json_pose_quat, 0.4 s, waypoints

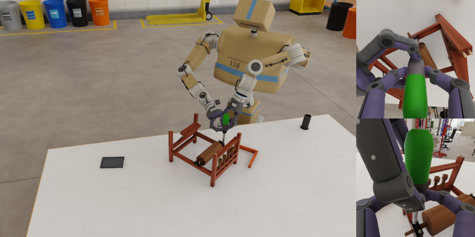R 575 109 179, 53 81 -24, 83 -55 0, 24, tips 0 -20 129, 0 21 129. L 571 99 200, 30 -23 -93, 56 83 -3, 23, tips 0 21 145, 0 -19 145. Base. Camera 1643 503 1006, -70 -44 -56, -54 84 1
{"right": {"position": [0.575, 0.109, 0.179], "rotation": [0.291, -0.695, -0.373, -0.542], "gripper": 0.024, "thumb": [0.000, -0.020, 0.129], "index": [0.000, 0.021, 0.129]}, "left": {"position": [0.571, 0.099, 0.200], "rotation": [0.180, 0.283, 0.940, -0.069], "gripper": 0.023, "thumb": [0.000, 0.021, 0.145], "index": [0.000, -0.019, 0.145]}, "base": [0.000, 0.000, 0.000]}

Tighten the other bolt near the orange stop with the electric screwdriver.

{"right": {"position": [0.577, 0.108, 0.183], "rotation": [0.288, -0.695, -0.373, -0.544], "gripper": 0.009, "thumb": [0.000, -0.007, 0.122], "index": [0.000, -0.001, 0.118]}, "left": {"position": [0.570, 0.098, 0.203], "rotation": [0.175, 0.283, 0.940, -0.071], "gripper": 0.009, "thumb": [0.000, -0.001, 0.136], "index": [0.000, 0.014, 0.128]}}
